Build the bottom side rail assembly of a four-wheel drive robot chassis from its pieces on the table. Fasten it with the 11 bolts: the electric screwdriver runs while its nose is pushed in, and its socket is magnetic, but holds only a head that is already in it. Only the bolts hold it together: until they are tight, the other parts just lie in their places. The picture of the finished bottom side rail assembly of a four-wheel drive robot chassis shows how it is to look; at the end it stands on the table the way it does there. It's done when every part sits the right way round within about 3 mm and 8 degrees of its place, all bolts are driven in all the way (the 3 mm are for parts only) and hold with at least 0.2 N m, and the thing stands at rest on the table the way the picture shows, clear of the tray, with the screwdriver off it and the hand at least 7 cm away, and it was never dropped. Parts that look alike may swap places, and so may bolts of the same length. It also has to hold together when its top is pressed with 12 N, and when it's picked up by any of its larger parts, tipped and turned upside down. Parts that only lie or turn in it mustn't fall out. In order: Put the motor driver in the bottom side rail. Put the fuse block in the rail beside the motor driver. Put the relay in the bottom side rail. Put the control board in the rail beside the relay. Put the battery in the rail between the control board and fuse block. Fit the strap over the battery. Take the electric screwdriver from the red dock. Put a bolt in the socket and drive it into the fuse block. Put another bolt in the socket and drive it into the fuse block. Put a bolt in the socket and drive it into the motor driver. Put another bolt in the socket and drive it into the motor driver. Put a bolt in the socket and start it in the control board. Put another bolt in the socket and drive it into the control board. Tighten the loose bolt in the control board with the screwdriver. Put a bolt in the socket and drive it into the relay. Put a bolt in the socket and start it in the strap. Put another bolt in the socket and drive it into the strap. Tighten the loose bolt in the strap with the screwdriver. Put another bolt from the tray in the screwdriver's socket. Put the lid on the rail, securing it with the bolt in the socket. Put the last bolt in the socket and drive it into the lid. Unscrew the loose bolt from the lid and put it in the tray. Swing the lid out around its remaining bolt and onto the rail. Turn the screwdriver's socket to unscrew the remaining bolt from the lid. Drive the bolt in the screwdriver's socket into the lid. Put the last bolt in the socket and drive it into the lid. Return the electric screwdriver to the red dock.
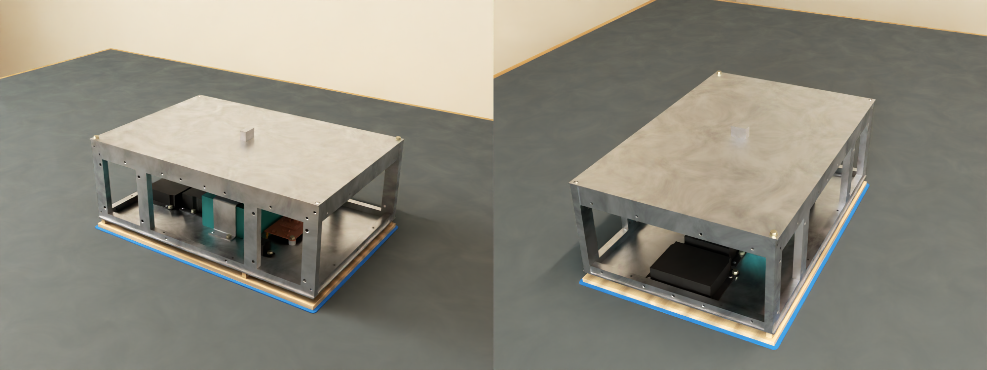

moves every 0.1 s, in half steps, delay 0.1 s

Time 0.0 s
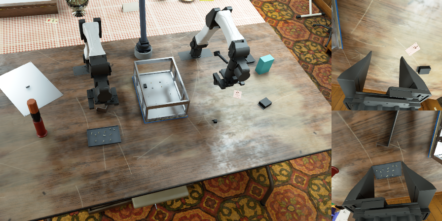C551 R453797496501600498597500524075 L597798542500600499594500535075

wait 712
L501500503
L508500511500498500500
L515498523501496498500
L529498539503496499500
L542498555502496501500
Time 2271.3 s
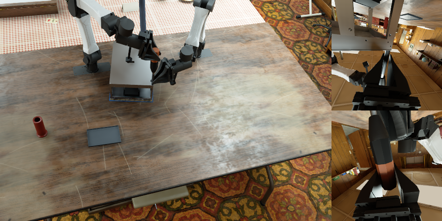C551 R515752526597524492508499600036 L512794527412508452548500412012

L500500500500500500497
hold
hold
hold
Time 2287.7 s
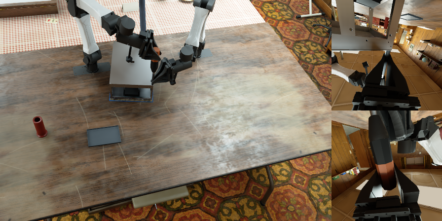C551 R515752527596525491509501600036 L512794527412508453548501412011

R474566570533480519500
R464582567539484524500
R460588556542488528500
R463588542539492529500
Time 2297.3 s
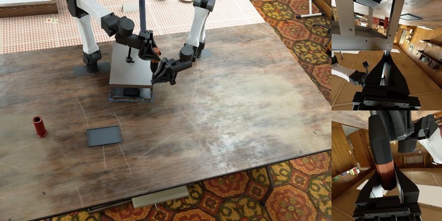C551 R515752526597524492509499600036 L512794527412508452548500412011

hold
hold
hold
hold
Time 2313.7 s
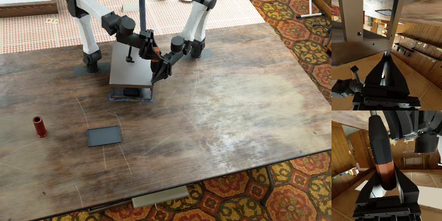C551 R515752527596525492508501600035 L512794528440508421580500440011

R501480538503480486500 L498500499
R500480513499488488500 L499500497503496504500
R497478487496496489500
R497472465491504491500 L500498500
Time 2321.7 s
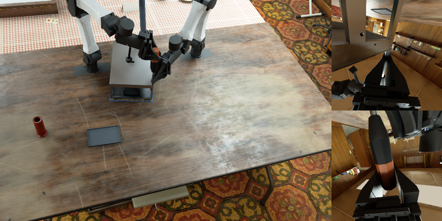C551 R515752526597524492509499600035 L512794528445508417584500445011

hold
hold
R508466497488496489500
R509468496488502489500
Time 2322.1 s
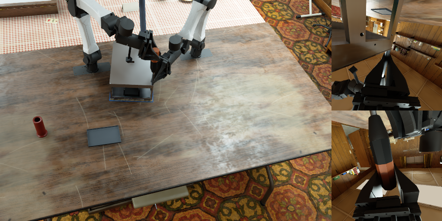C551 R515752526597524492509499600035 L512794528445508417584500445011

R508470493489512490500
R507472490491518491500
R507474490491520491500
R506476492491522491500
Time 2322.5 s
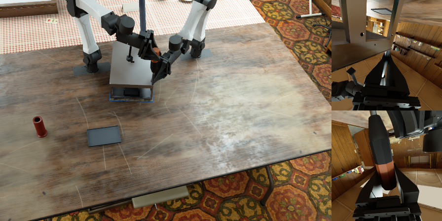C551 R515752525596524483517499598035 L512794528446508417584501445011

R505478491493522492500
R506482492495522493500
R505484494496522494500
R503488495496520496500
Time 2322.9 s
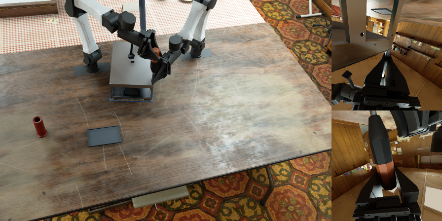C551 R515752525592524469532499595035 L512794528446508417584501445011

R503492495497520496500
R503494495497520496500
R501498494498520499500
R499510497501514503500
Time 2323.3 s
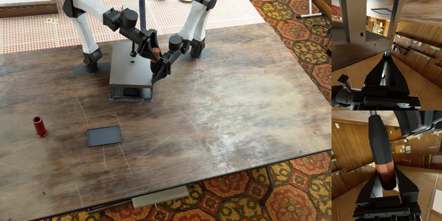C551 R514752524586524456546499589035 L512794528446508417584501445011

R496524503505506507500
R490540506509502513500
R483558512512500520500
R473578518518500527500
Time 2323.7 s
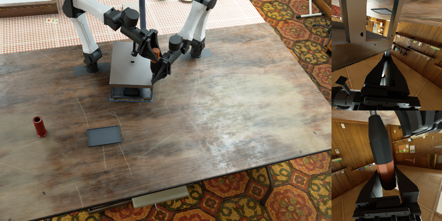C551 R514752524584524452550499587035 L512794528446508416584501445011

R464596522523502534500
R463598524525502535500
R463596524
R466594523525500535500
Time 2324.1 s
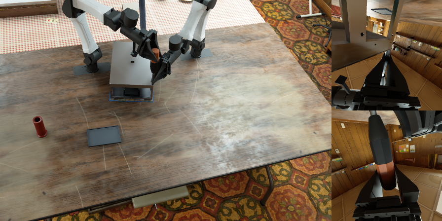C551 R514753524584524452550499587035 L512794528445508417584501445011

R466594523
hold
hold
hold
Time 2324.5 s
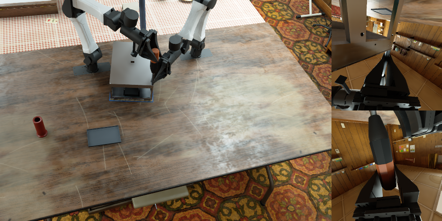C551 R514753524584524452550499587035 L512794528445508417584501445011

hold
hold
hold
hold
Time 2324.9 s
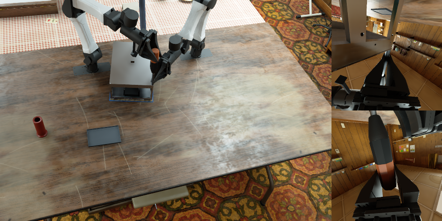C551 R514753524584524452550499587035 L512794528445508417584501445011

hold
hold
hold
R467592526525496535500
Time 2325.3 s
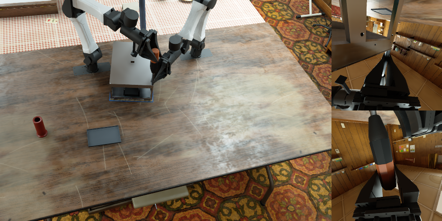C551 R514753524584524452550499587035 L512794528445508417584501445011

R469592527526490533500
R469592529526490533500
R468590529
hold
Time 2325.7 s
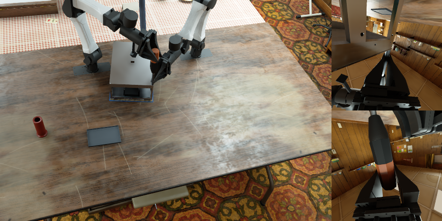C551 R514753524586524455546499589035 L512794528445508417584501445011

hold
hold
hold
hold
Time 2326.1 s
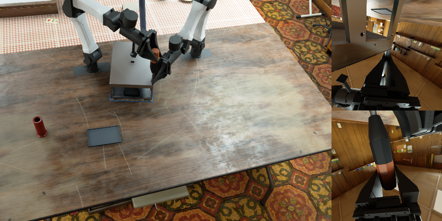C551 R514753524586524455546499589035 L512794528445508417584501445011

hold
hold
hold
R469590527526492533500
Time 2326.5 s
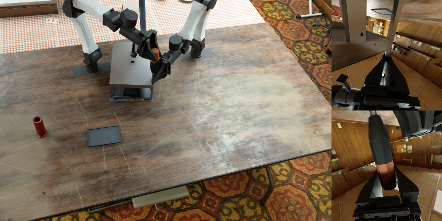C551 R514753524586524455546499589035 L512794528445508417584501445011

R470590528526488533500
R470588528527490531500
R469588527
hold
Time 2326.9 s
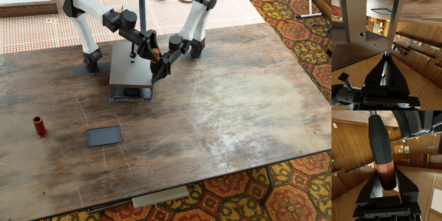C551 R514753524588524460542499591035 L512794528445508417584501445011

hold
hold
hold
hold
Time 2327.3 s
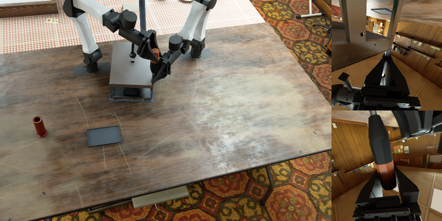C551 R514753524588524460542499591035 L512794528445508417584501445011

hold
hold
R469590527526498533500
R470588528526492533500
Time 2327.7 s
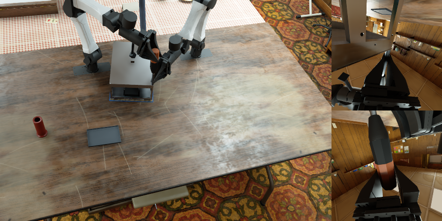C551 R514753524588524460541499591035 L512794528445508417584501445011

R469586529527490531500
R469586529527490531500
hold
hold
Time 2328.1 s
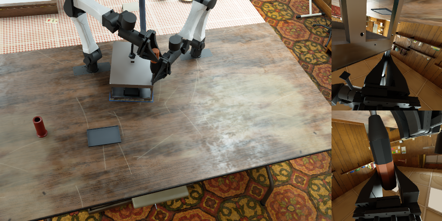C551 R514753525590524464537499593035 L512794528445508417584501445011

hold
hold
hold
hold
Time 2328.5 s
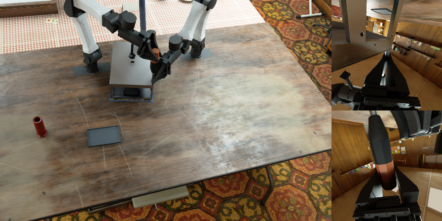C551 R514753525590524465537499593035 L512794528445508417584501445011

hold
hold
R469588527527498531500
R469586527527492531500
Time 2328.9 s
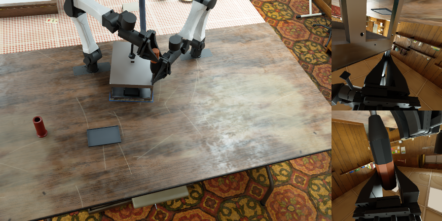C551 R514753525591524465536499593035 L512794528445508417584501445011

R470586528527490531500
hold
hold
hold
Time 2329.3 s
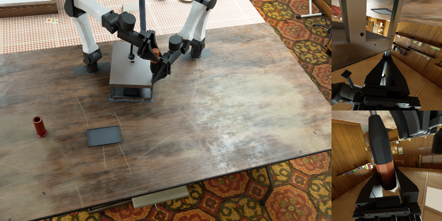C551 R514753525592524469532499595035 L512794528445508417584501445011

hold
hold
hold
hold
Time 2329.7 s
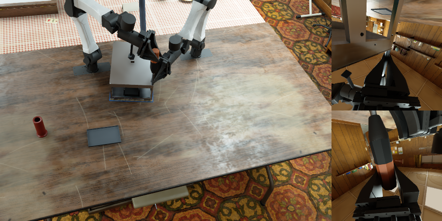C551 R514753525592524469532499595035 L512794528445508417584501445011

hold
hold
hold
hold
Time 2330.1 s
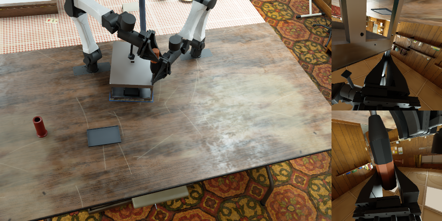C551 R514753525592524469532499595035 L512794528445508417584501445011

hold
hold
hold
hold
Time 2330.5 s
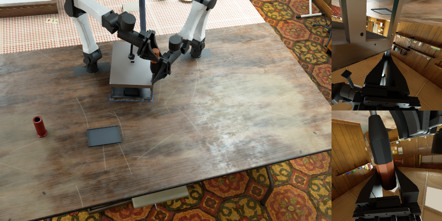C551 R514753525592524469532499595035 L512794528445508417584501445011

hold
hold
hold
hold
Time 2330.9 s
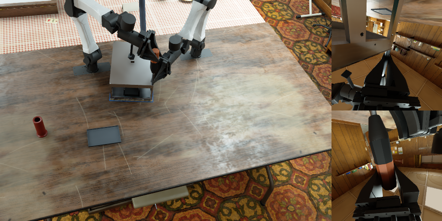C551 R514753525592524469532499595035 L512794528445508417584501445011

hold
hold
hold
hold
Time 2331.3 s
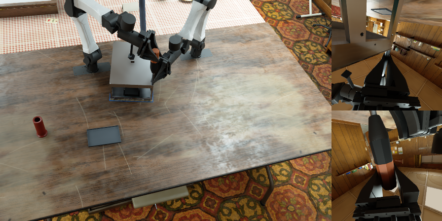C551 R514753525592524469532499595035 L512794528445508417584501445011

hold
hold
hold
hold
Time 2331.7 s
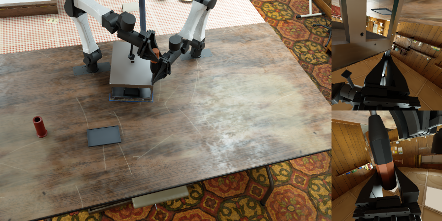C551 R515753525592524469532499595035 L512794528445508417584501445011

hold
hold
hold
hold
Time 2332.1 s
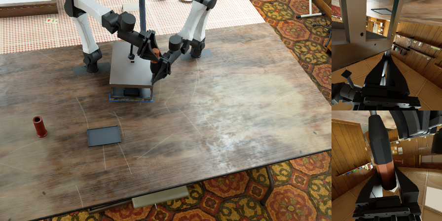C551 R515753525592524469532499595035 L512794528445508417584501445011

hold
hold
hold
hold
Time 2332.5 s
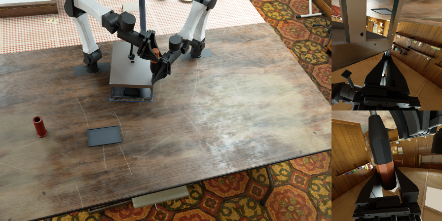C551 R515753525592524469532499595035 L512794528445508417584501445011

hold
hold
hold
hold
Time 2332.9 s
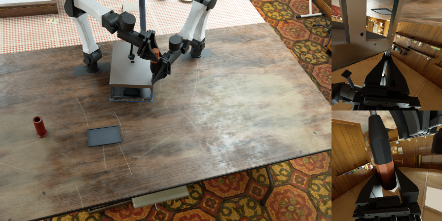C551 R515753525592524469532499595035 L512794528445508417584501445011

hold
hold
hold
hold
